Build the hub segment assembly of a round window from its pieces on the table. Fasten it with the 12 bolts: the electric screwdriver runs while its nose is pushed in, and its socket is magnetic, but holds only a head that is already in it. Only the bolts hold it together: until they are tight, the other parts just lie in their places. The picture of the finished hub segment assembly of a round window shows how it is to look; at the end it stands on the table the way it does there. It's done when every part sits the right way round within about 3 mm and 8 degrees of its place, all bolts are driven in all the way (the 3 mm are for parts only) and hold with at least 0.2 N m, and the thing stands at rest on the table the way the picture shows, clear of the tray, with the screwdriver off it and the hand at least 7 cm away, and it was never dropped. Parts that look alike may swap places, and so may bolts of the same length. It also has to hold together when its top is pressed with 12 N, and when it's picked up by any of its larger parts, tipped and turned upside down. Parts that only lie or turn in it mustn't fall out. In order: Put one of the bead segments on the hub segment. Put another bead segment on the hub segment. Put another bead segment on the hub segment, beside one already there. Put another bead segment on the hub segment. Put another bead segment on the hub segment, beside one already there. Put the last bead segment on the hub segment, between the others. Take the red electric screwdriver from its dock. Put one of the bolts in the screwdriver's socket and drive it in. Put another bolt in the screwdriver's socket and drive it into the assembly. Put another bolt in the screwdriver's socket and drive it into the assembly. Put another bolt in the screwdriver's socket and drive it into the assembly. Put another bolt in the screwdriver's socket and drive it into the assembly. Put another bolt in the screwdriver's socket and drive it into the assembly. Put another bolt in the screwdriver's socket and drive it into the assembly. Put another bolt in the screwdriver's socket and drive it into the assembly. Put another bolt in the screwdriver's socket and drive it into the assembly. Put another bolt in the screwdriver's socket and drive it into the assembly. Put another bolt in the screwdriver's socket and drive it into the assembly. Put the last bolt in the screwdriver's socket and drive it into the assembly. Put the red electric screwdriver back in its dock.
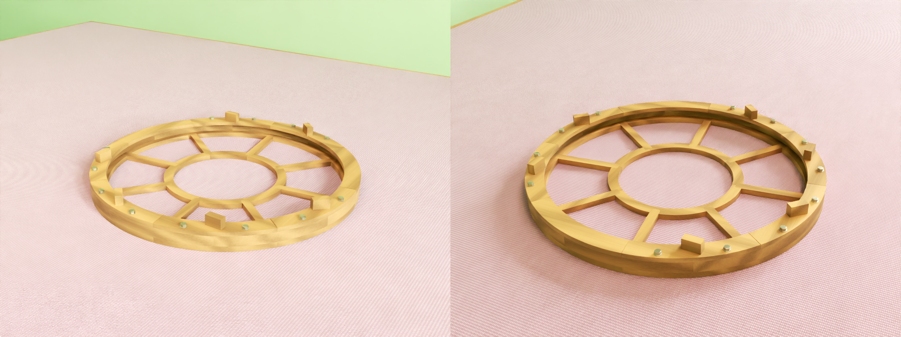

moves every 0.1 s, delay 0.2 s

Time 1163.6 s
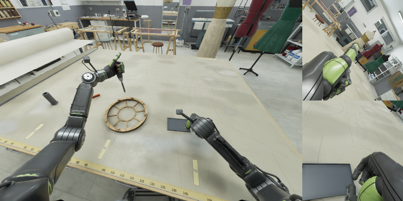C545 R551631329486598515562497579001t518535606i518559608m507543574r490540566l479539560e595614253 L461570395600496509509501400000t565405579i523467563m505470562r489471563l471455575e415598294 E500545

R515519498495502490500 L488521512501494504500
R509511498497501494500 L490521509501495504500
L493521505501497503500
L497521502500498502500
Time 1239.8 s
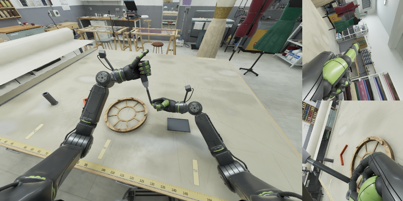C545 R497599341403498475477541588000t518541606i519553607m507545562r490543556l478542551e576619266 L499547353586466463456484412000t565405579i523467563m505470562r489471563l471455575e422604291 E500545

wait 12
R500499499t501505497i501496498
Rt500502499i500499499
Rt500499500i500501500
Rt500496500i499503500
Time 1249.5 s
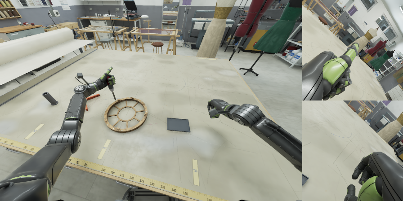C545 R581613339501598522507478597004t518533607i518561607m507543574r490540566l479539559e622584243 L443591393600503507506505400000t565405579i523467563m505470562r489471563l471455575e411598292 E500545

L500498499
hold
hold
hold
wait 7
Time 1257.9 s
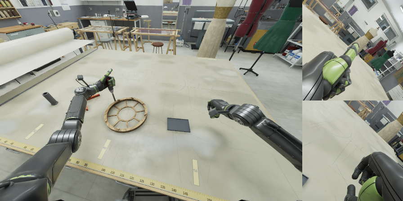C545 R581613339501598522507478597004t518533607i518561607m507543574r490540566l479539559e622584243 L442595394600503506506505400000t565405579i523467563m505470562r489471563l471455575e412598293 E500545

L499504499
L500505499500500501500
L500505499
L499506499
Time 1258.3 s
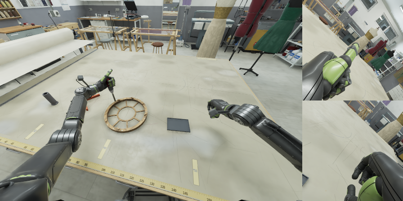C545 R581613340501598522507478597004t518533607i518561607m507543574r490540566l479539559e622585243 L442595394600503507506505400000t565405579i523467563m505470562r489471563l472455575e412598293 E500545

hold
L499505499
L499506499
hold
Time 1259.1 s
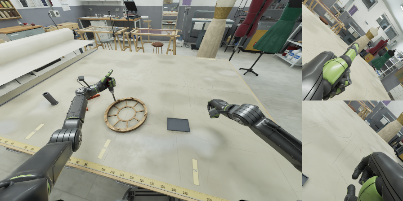C545 R581614340501598522507478597004t518533607i518561607m507543574r490540566l479539559e621585243 L442596394600505507506505400000t565405579i523467563m505470562r489471563l472455575e412598294 E500545

L499506499
hold
hold
L498506498
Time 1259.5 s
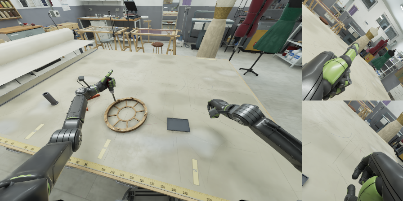C545 R581614340501598522507478597004t518533607i518561607m507543574r490540566l479539559e621585243 L442597394600505507506505400000t565405579i523467563m505470562r489471563l472455575e412598294 E500545

hold
L498506499
L498507499
hold
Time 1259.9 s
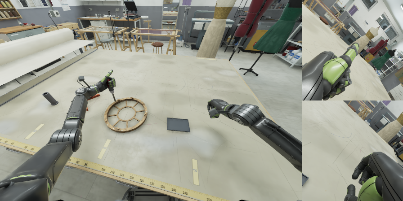C545 R581614340501598522507478597004t518533607i518561607m507543574r490540566l479539559e621585243 L442597394600505507506505400000t565405579i523467563m505470562r489471563l472455575e412598294 E500545

hold
hold
hold
hold
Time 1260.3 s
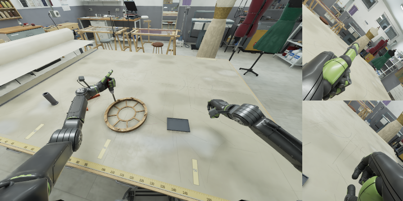C545 R581614340501598522507478597004t518533607i518561607m507543574r490540566l479539559e621585244 L442597394600505507507505400000t565405579i523467563m505470562r489471563l472455575e412598294 E500545

hold
hold
L499507498
hold
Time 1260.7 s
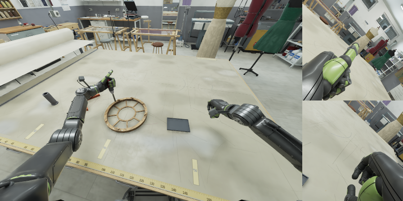C545 R581614340501598522507478597004t518533607i518561607m507543574r490540566l479539559e621585244 L442597394600505507507505400000t565405579i523467563m505470562r489471563l472455575e412598294 E500545

hold
hold
hold
hold
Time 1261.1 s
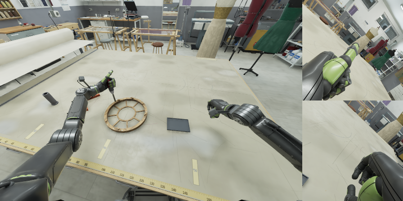C545 R581614340501598522507478597004t518533607i518561607m507543574r490540566l479539559e621585244 L442597394600505507507505400000t565405579i523467563m505470562r489471563l472455575e412598294 E500545

hold
L498507499
hold
hold
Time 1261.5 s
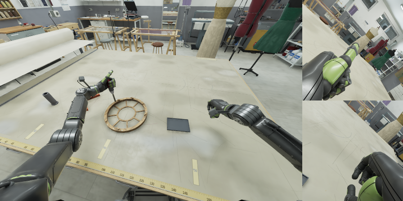C545 R581614340501598522507478597004t518533607i518561607m507543574r490540566l479539559e621585243 L442597394600505507507505400000t565405579i523467563m505470562r489471563l472455575e412598294 E500545

hold
hold
hold
hold
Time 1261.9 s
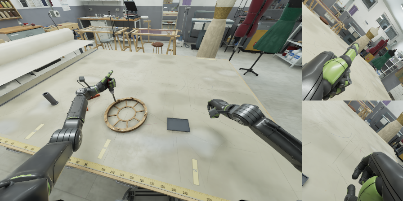C545 R581614340501598522507478597004t518533607i518561607m507543574r490540566l479539559e621585244 L442597394600505507507505400000t565405579i523467563m505470562r489471563l472455575e412598294 E500545

hold
L499507498r499497494
hold
hold
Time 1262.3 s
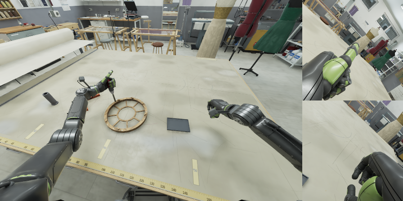C545 R581614340501598522507478597004t518533607i518561607m507543574r490540566l479539559e621585244 L442597395600505507507505400000t565405579i523467563m505470562r489471563l472455576e412598294 E500545

hold
hold
Le528505508
hold
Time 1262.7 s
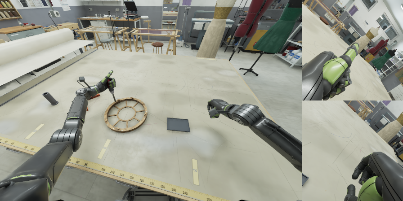C545 R581613340501598522507478597004t518533607i518561607m507543574r490540566l479539559e621585244 L442598394600505507507505400000t565405579i523467563m505470562r489471563l472455575e412598294 E500545

hold
hold
hold
hold
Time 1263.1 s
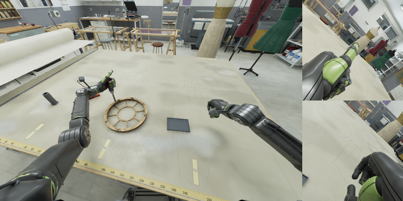C545 R581613340501598522507478597004t518533607i518561607m507543574r490540566l479539559e621585244 L442597394600505507507505400000t565405579i523467563m505470562r489471563l472455575e419599296 E500545

hold
hold
hold
hold
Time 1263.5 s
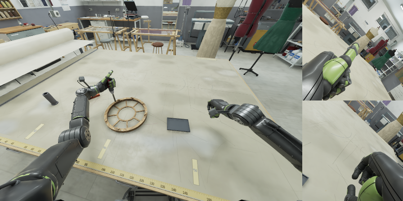C545 R581613340501598522507478597004t518533607i518561607m507543574r490540566l479539559e621585244 L442597394600505507507505400000t565405579i523467563m505470562r489471563l472455575e419599296 E500545

hold
hold
hold
hold
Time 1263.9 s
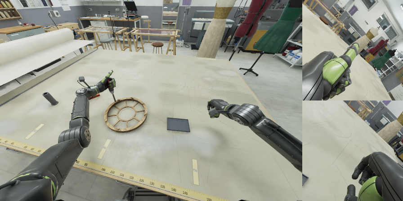C545 R581613340501598522507478597004t518533607i518561607m507543574r490540566l479539559e621585244 L442597394600505507507505400000t565405579i523467563m505470562r489471563l472455575e419599296 E500545

hold
hold
hold
hold
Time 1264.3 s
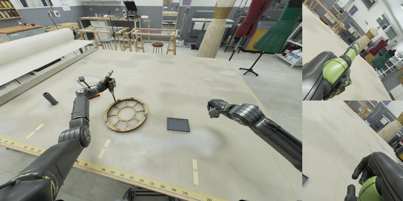C545 R581613340501598522507478597004t518533607i518561607m507543574r490540566l479539559e621585244 L442597394600505507507505400000t565405579i523467563m505470562r489471563l472455575e419599296 E500545

hold
hold
hold
hold
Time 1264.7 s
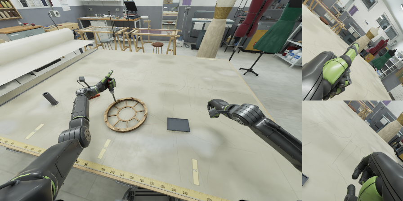C545 R581613340501598522507478597004t518533607i518561607m507543574r490540566l479539559e621585244 L442597394600505507507505400000t565405579i523467563m505470562r489471563l472455575e419599296 E500545

hold
hold
hold
hold
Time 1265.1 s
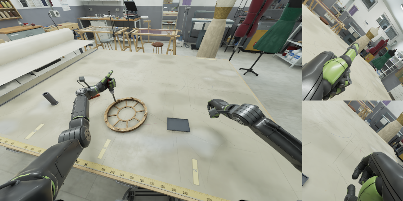C545 R581613340501598522507478597004t518533607i518561607m507543574r490540566l479539559e621585244 L442597394600505507507505400000t565405579i523467563m505470562r489471563l472455575e419599296 E500545

hold
hold
hold
hold
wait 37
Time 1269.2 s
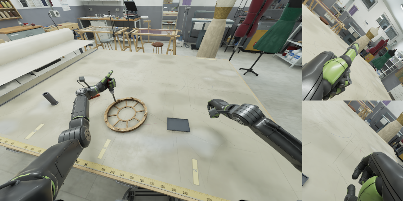C545 R581613340501598522507478597004t518533607i518561607m507543574r490540566l479539559e621585244 L442597394600505507507505400000t565405579i523467563m505470562r489471563l472455575e419599296 E500545

hold
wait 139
L498505498
L498503498
L499501499
